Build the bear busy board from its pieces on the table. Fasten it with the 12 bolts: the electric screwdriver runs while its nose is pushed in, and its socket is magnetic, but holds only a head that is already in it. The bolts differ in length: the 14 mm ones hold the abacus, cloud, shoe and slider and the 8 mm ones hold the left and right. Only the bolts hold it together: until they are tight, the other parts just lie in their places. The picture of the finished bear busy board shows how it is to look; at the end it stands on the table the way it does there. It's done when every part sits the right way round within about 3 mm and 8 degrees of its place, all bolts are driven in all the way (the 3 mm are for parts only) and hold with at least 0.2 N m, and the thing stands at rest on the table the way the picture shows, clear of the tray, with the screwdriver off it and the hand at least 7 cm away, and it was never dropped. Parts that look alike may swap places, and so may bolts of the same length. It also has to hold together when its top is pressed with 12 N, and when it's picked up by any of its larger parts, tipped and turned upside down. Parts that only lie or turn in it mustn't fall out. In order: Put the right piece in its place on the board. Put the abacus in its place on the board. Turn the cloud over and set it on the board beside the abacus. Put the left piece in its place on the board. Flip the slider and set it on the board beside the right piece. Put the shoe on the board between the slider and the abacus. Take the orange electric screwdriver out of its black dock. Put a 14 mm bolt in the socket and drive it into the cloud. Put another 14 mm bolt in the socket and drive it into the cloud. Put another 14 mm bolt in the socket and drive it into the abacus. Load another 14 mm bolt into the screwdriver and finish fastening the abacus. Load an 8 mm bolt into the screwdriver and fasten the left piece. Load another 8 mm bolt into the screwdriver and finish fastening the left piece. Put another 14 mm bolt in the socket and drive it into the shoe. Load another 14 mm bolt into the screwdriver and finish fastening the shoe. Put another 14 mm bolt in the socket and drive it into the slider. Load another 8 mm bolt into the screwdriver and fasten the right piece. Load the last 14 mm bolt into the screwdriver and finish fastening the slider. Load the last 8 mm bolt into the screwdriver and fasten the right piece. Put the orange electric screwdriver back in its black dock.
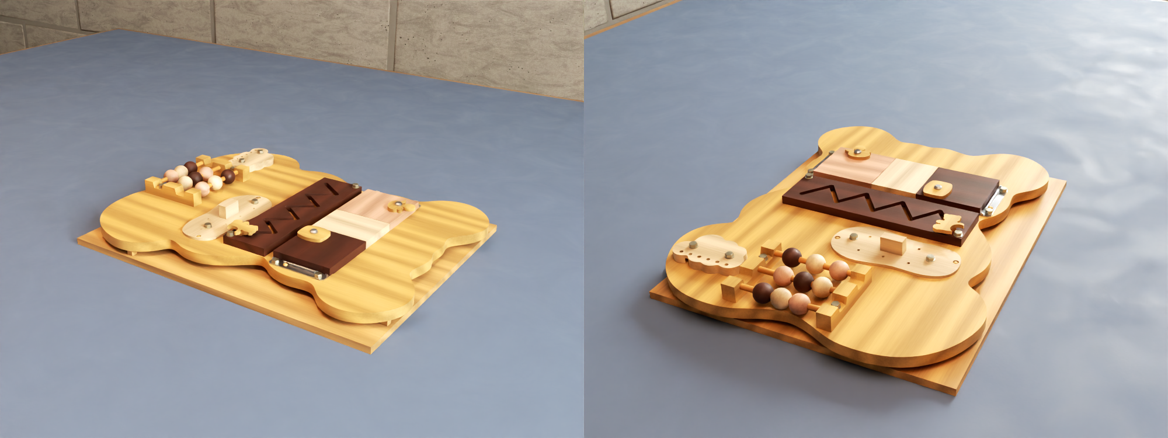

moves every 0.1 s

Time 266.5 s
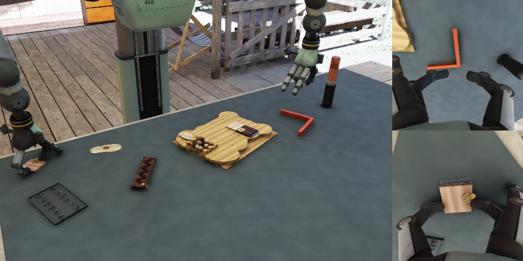C530 R375660478500600502531498595046t500467629i523594636m500530630r477594636e341540522 L601627555500600499573501569031t500525629i523397629m500477631r477398629e602525623

Rt500501500m500499500r500501499
Rt500500501i500501500m500501500r500501500
Rt500499501i500499500
Rt500499502i500499500m500501501r500498501
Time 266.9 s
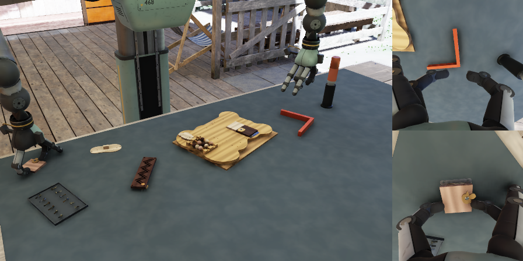C530 R375660478500600502531498595047t500466629i523595636m500531630r477596635e341540522 L601627555500600499573501569031t500525629i523397629m500477631r477398629e602525623

Rt500498503i500501499m500501502r500499501
Ri500500501m500501502
Rm500501501
R499502500i500498501
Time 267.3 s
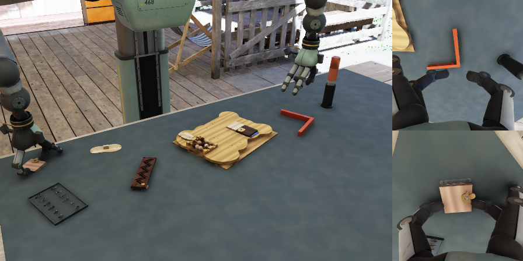C530 R375660478500600502531498595049t500465631i523595635m500533632r477595636e341540522 L601627555500600499573501569031t500525629i523397629m500477631r477398629e602525623

Rt500499501i500499500r500499501
Ri500498501
Rt500501499i500508494m500497500r500507494
Rt500505498i500504497m500491498r500505495
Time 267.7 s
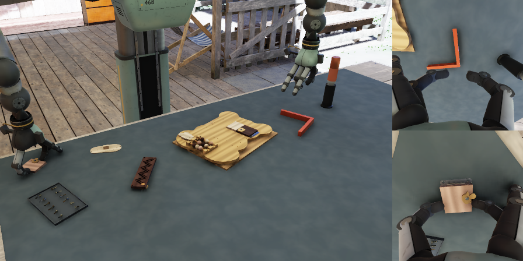C530 R375660478500600502531498595049t500466630i523598633m500533632r477597634e341540522 L601627555500600499573501569031t500525629i523397629m500477631r477398629e602525623

Rt500509497i500497502m500485495r500501499
Rt500510497i500494505m500484494r500494504
Rt500508498i500495503m500486496
Rt500505498m500492498r500494505
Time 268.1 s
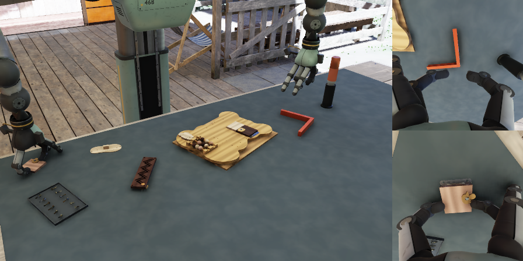C530 R375660478500600502531498595045t500467630i523594636m500530630r477594636e341540522 L601627555500600499573501569031t500525629i523397629m500477631r477398629e602525623

Rt500503498i500499501m500496499r500493504
Ri500496502r500495503
Rt500503499i500497502r500499500
Ri500502498r500498501
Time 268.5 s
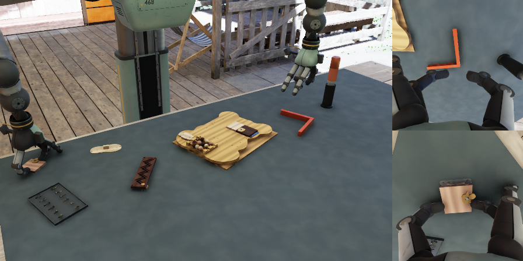C530 R375660478500600503531497595046t500467629i523592637m500531630r477593636e341540522 L601627555500600499573501569031t500525629i523397629m500477631r477398629e602525623

Rr500499501
hold
Ri500504497
Rr500499501
hold
R500501501
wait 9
Rr500499500
Rt500501500i500501499m500498500
Rt500500501i500501500m500500501r500501500
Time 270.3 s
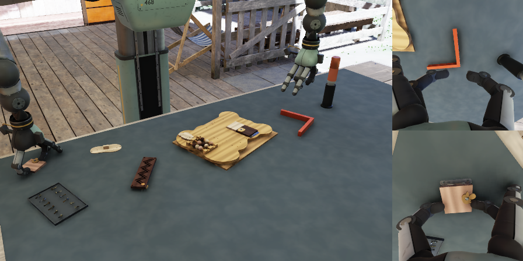C530 R375660478500600502531498595046t500467629i523595636m500531630r477594636e341540522 L601627555500600499573501569031t500525629i523397629m500477631r477398629e602525623

Rm500501500r500499501
Rt500499501m500501501
Rt500499501i500500501m500501502r500499501
R500502501m500501502
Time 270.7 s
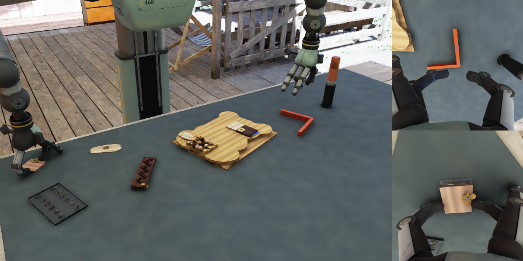C530 R375661478500600502531498595049t500466630i523596635m500532631r477595636e341540522 L601627555500600499573501569031t500525629i523397629m500477631r477398629e602525623

hold
Rr500500499
Rt500502500i500507494m500496500r500507494
Rt500506499i500505496m500490497r500504497
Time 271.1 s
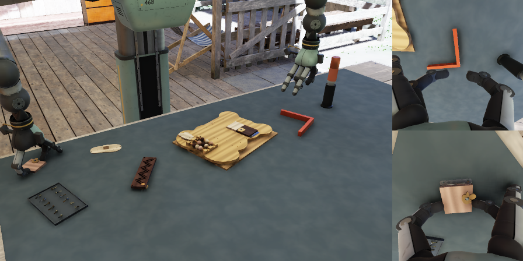C530 R375661478500600502531498595050t500466630i523596635m500533632r477596635e341540522 L601627555500600499573501569031t500525629i523397629m500477631r477398629e602525623

Rt500509498i500501499m500484495r500497502
Rt500510497i500495504m500483494
Ri500493506r500494505
Rt500507498i500494505m500488497r500493505
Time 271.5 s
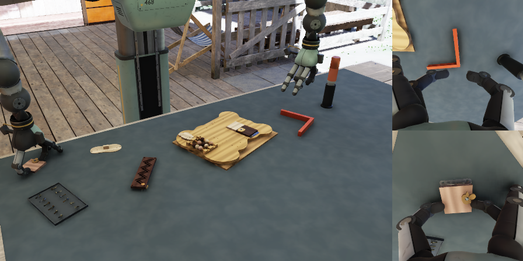C530 R375661478500600502531498595046t500467629i523596635m500530630r477596635e341540522 L601627555500600499573501569031t500525629i523397629m500477631r477398629e602525623

Rt500505499m500494499
Rt500503499i500499501m500497500r500497502
R499502500i500501499
hold
Ri500502499r500498501
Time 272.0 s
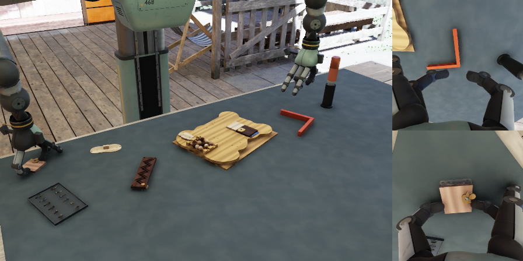C530 R375661478500600503531497595047t500467629i523595636m500531630r477595636e341540522 L601627555500600499573501569031t500525629i523397629m500477631r477398629e602525623

Rr500499501
Rr500498501
hold
Ri500499500r500499500
Ri500499501r500498501
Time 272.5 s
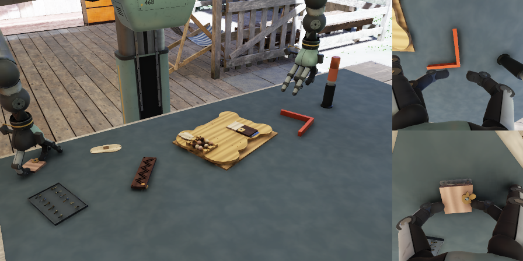C530 R375661478500600502531498595047t500467629i523596635m500531630r477595635e341540522 L601627555500600499573501569031t500525629i523397629m500477631r477398629e602525623

Ri500498501
Ri500497502
Ri500499500
Ri500498501
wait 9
R499500501
R499496501
R499493502
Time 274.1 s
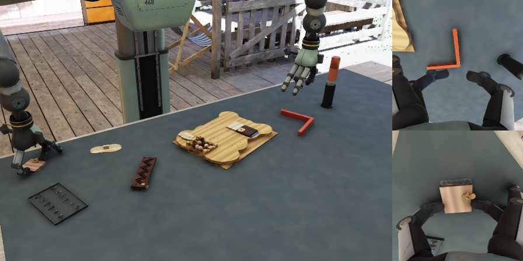C530 R375660478500600502531498595046t500467629i523594636m500531630r477594636e340540522 L601627555500600499573501569031t500525629i523397629m500477631r477398629e602525623

R500491502t500504498
R501485501i500499501m500495498
R501478500t500506498i500498502m500492498r500498502
R503473502t500507498i500497502m500490497r500497502
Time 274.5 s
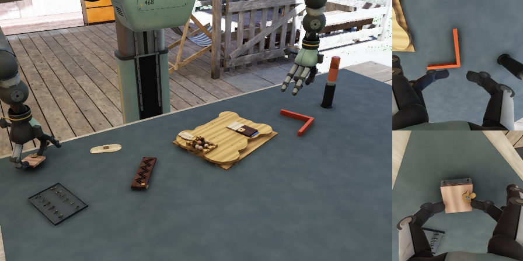C530 R375654478500600502531498595045t500468629i523593637m500531631r477593636e339538525 L601627555500600499573501569031t500525629i523397629m500477631r477398629e602525623

R509472504500501500500i500496503m500489497r500496503
R519478508500502500500t500507498i500496503m500488496r500496503
R533486514500503500500t500508498i500496503m500487496r500496503
R542493517500503500500m500486495r500496502
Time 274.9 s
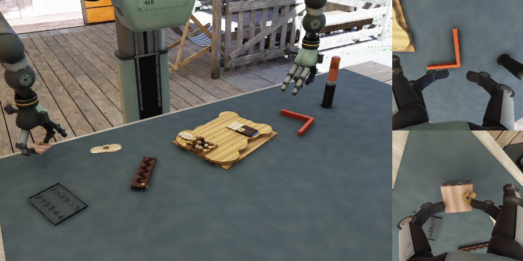C530 R383645482500600501534499594045t500468629i523589640m500531631r477589640e338536526 L601627555500600499573501569031t500525629i523397629m500477631r477398629e602525623

R546497518501503500500t500509497
R546498519501504500500m500485495r500497501
R546497520500504500500t500510496i500498501m500484494r500496502e519510476
R546496520500504500500m500483493r500495503
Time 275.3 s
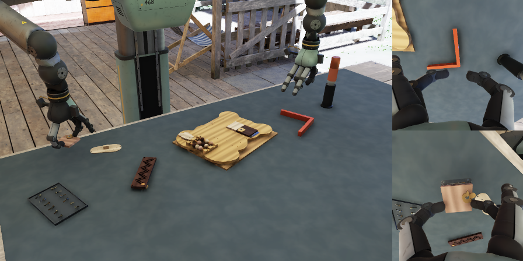C530 R403643489500600502539498592045t500468629i523587641m500531631r477584642e344541518 L601627555500600499573501569031t500525629i523397629m500477631r477398629e602524623

R548497520500504500500t500511496i500497501r500495503e527512471 L500500501500500500500
R547499519500503500500i500497502r500496502 L500501502
R546498517500503500500i500496502r500497501e534513470
R546499520501504500500i500496502
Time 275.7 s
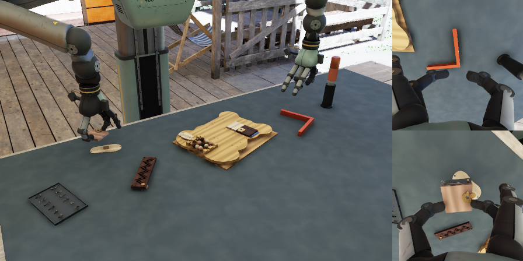C530 R424643497500600502544498590045t500468629i523583643m500531631r477579645e357546505 L601627555500600500573501569031t500525629i523397629m500477631r477398629e602523622

R548498521500504499500i500498501e545507468
R548498522500504499500i500498501r500499500e552497467
R548497520500504500500i500498501e558490469
R548497520500504500500e563485473
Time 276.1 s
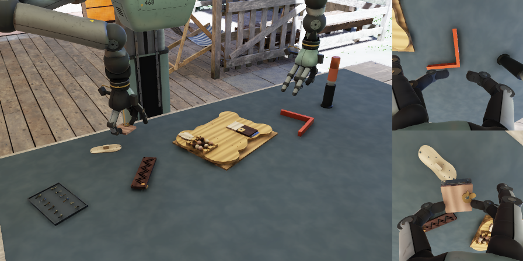C530 R446642505501600502549498587045t500468629i523580644m500531631r477577645e378546491 L601627555500600499573501569031t500525629i523397629m500477631r477398629e602524623

R548498520500504500500i500499500e566484477
R546499519500504500500i500499500
R547500521500504500500i500499500e563494491
R547500521501503499500e563491496
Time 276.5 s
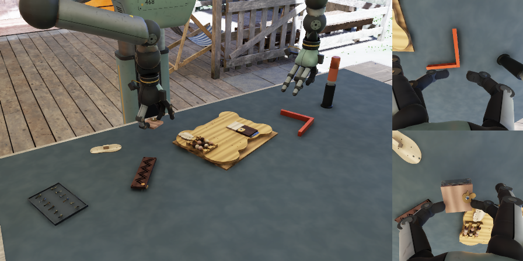C530 R467642514500600501555499584045t500468629i523578645m500531631r477577645e407542483 L602627555499600499573501569031t500525629i523397629m500477631r477398629e602524623

R548500520500503499500
R548498520500504500500
R549495519500504499500
R547497520500504499500e553494513
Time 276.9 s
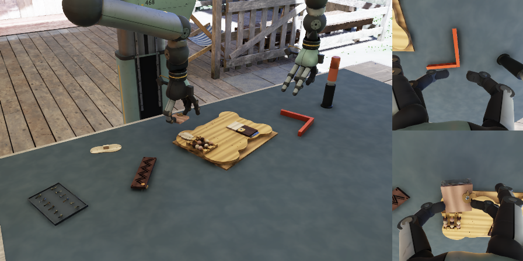C530 R489641522501600501559498581045t500468629i523578645m500531631r477577645e432542485 L602627555500600499573501569031t500525629i523397629m500477631r477398629e602525623

R544497520500504499500e551487515
R544497519500503499500 Le500500497
R544500519500503500500
R546498519500504499500
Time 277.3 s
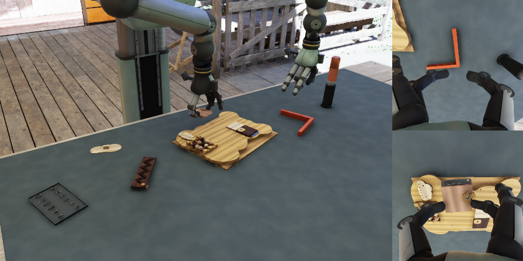C530 R510641530501600501563498577045t500468629i523578645m500531631r477577645e453538492 L602627555500600499573501569031t500525629i523397629m500477631r477398629e602524623

R544500520500504499500 L498500501
R540501517500503499500
R531507514500502499500
R520513509500502499500
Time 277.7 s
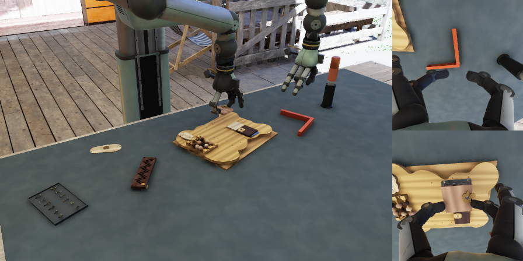C530 R527642537501600501567498574045t500468629i523578645m500531631r477577645e468542502 L602627555499600499573501569031t500525629i523397629m500477631r477398629e602524623

R508517502
R501514499
R499505499
hold
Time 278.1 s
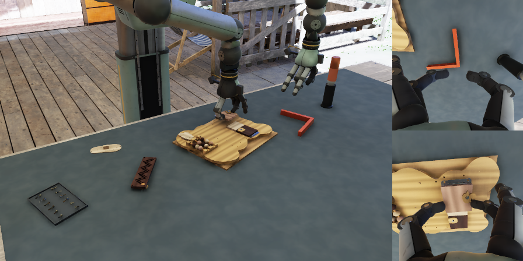C530 R530648538502600501568498573045t500468629i523578645m500531631r477577645e470546505 L602627555500600499573501569031t500525629i523397629m500477631r477398629e602524623

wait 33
Rm500482493
hold
hold
R498501501500500501500t500509497m500484494
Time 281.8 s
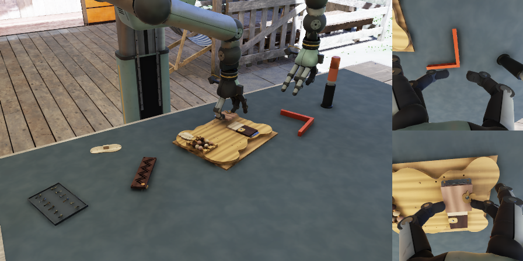C530 R530648538502600501568498573045t500468629i523578645m500531631r477577645e470546504 L602627555499600499573501569031t500525629i523397629m500477631r477398629e602524623

R497504501t500507497m500487495
R495508501501500501500t500506498m500489496
R494509501501501502500m500491497
R495507500501501502500t500505498m500492497r500501500
